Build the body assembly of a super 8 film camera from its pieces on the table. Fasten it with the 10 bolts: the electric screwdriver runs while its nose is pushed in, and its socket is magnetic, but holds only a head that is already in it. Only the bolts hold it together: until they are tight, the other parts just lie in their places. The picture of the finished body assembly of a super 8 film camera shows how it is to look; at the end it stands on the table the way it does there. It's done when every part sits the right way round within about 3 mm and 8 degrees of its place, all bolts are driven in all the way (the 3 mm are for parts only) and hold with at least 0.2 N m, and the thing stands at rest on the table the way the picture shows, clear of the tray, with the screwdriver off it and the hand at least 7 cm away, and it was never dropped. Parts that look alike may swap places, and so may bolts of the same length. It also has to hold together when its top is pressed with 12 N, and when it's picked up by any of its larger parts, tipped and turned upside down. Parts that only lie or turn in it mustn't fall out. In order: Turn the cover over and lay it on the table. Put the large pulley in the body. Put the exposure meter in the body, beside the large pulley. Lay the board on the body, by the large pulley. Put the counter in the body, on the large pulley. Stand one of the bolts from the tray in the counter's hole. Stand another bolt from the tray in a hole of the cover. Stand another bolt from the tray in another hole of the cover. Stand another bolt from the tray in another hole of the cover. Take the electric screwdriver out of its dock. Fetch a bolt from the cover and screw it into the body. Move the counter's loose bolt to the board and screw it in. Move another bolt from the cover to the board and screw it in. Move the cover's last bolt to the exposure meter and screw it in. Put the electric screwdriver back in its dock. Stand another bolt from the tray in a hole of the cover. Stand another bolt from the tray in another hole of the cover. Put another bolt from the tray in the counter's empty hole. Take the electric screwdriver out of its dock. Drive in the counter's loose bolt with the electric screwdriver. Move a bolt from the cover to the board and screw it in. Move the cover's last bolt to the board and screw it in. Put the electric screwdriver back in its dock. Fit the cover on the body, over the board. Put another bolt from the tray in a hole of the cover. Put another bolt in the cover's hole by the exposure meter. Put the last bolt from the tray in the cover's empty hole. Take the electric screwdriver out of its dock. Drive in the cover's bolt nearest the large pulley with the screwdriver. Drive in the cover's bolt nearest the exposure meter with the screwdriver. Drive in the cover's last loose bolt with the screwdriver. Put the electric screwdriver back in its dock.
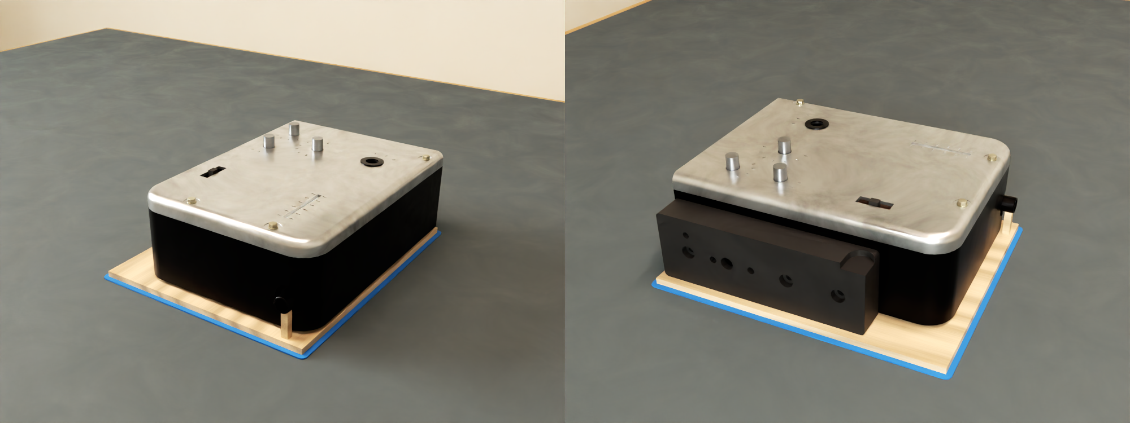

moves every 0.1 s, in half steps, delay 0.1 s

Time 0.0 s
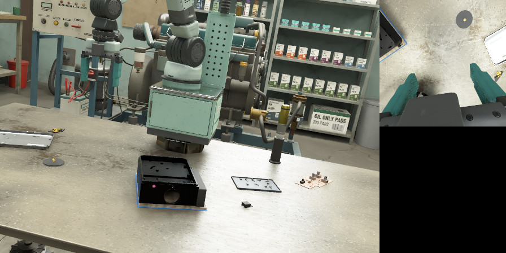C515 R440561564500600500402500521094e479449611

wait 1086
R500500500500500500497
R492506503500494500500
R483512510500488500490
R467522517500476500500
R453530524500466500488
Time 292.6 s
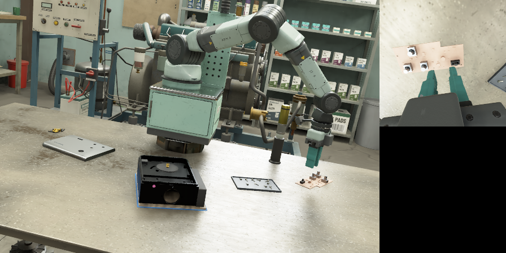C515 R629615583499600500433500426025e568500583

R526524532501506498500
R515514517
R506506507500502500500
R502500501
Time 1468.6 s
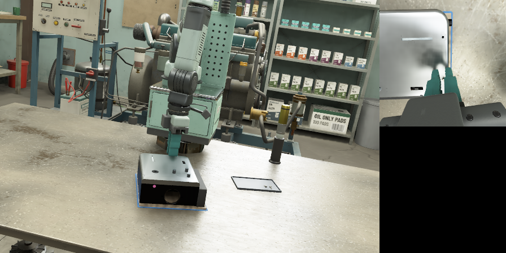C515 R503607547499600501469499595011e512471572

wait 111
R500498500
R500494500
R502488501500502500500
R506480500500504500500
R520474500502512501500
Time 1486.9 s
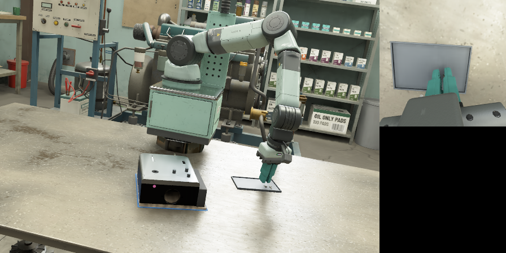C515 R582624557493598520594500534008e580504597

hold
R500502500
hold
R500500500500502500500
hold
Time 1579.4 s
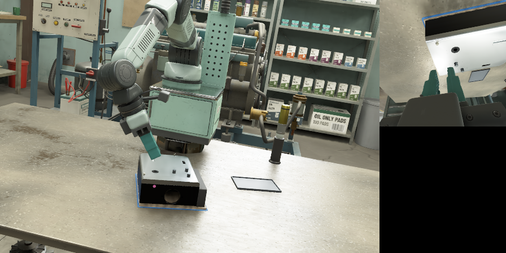C515 R497589502549586511479499598018e493490558

R584442516494466504500
R589442520494464504504
R592446523494462504500
R592450530494462504503
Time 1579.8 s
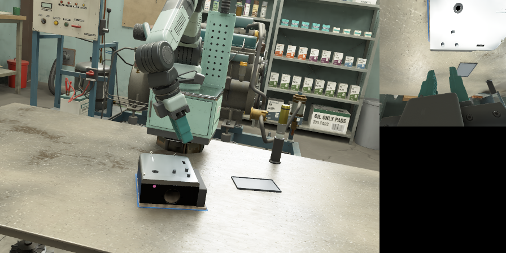C515 R516577506542589519454503589025e505481564

R592454534494462504500
R591460536494460504504
R592470540492458503500
R592480545493458501505
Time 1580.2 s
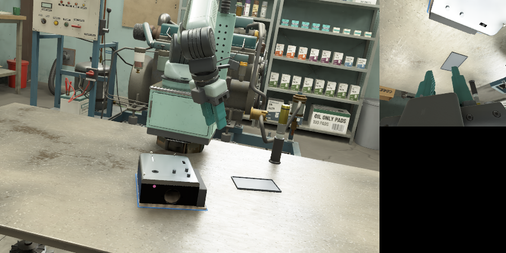C515 R538567515531591526427505568032e516473570

R594488550493458501500
R590494555492458503504
R594498561490454502500
R588502565491454501504
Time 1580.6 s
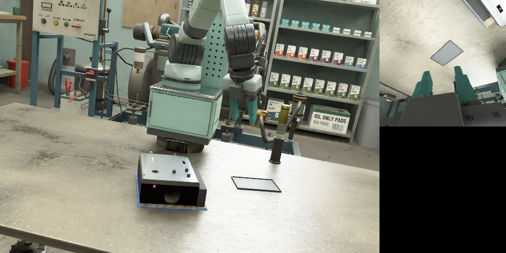C515 R558565527521594529409508541041e526469577

R582504569491456501500
R577502571491454501504
R571500573491454501500
R571500575491454501505e541484543
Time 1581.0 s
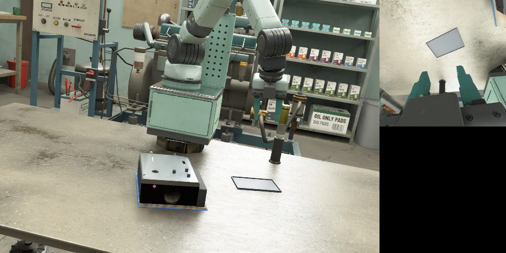C515 R574566542510596528401509507049e534465585

R569500579491454501500
R568500587492452499503
R561500588490452498500
R554502590490454498500
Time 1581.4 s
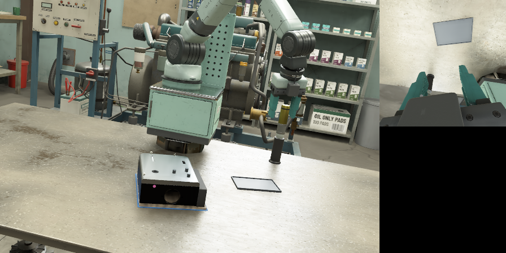C515 R588566560502597523405508471057e541461595

R538500566494466500500
R513500525498486499500e496496500
R502500505e485500485
R505500513498494499504
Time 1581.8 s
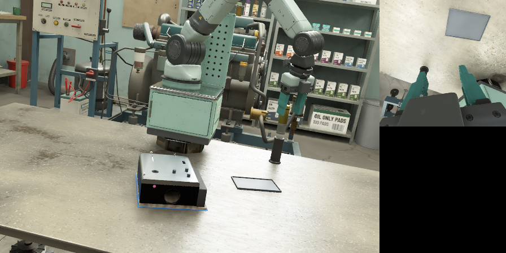C515 R593566569499598520410508456057e542460597

R524502551494474498500
R538504585493456497500
R540508601491450496497
R533508603491450496500
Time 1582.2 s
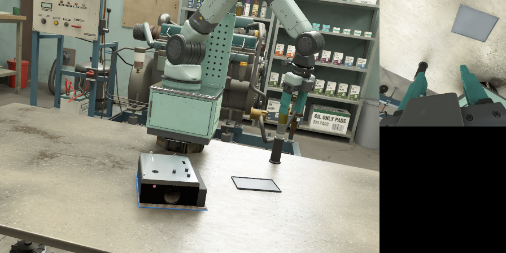C515 R599567581497599515422507437061e544458604

R529506607491448496500
R522504602492450494500
R517500605492448492500
R512496596492450494500
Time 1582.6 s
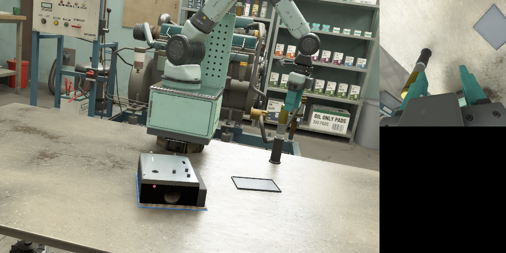C515 R604568604496600507452504412058e546455614

R508492586493456495500e496490526
R504490573495464496500e491492511
R500494548497478497500
R502496527499486497500e497498501
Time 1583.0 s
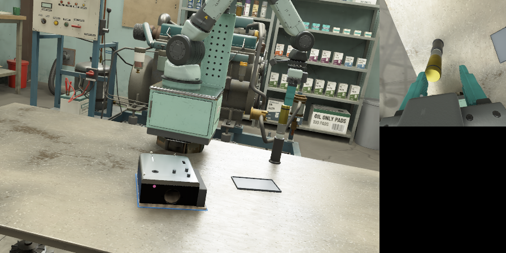C515 R605567622499600501482500402058e545453618

R501498513
hold
hold
hold
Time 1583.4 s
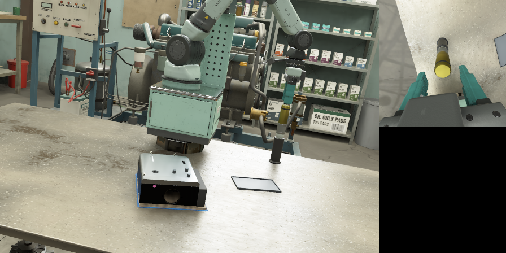C515 R605566624500600501485501401058e545453618

hold
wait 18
R500506500
R502514501500500500497
R499530502500500500507
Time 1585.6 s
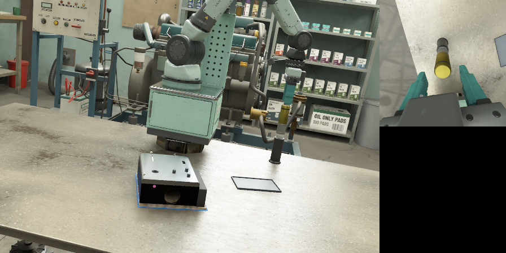C515 R606568624500600501485501401058e546454618

R497546501500500500490
R498562499500500500495
R498572499500500500490
R496570498
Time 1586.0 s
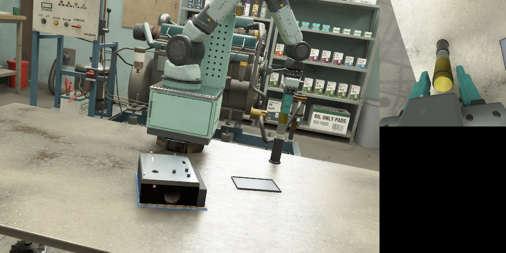C515 R605582624499600501485501401050e554459616

R498558499498500499494
R500538500
R502520501
R502508501
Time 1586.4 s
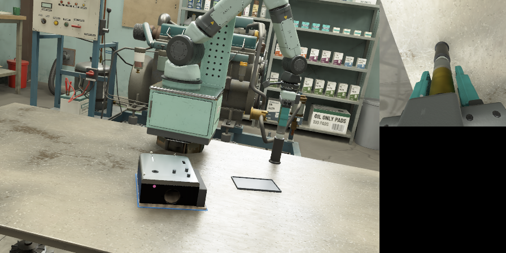C515 R605589624499600500485500401044e560463616

hold
hold
R500500500
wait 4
R500500500500500500460
R500500500500500500460
